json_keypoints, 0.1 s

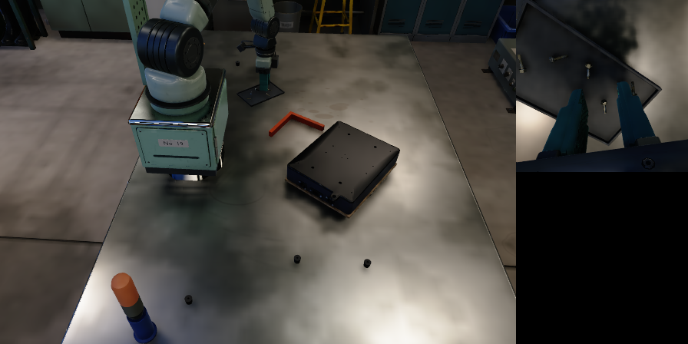R 197 383 27, 0 0 -100, 12 99 0, 32. Camera 266 -872 831, -5 70 -71, 100 7 -1
{"arm": {"points": [197.0, 383.1, 146.8, 193.8, 357.0, 26.9, 199.9, 408.6, 26.8]}}

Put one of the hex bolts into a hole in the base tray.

{"arm": {"points": [195.8, 383.0, 143.1, 193.8, 359.4, 23.2, 199.7, 406.1, 23.1]}}
